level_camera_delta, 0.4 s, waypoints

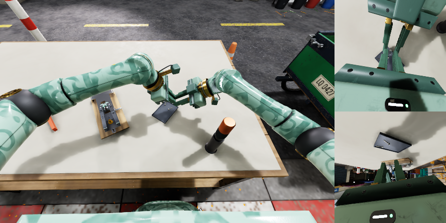R 40 438 370, -77 63 12, 2 21 -98, 23. L 21 420 367, 50 85 19, 3 21 -98, 13. Base. Camera 525, 0 81 58, 100 0 0

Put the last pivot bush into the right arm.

R501500500500500500497 L499500499500500502487 B500500500
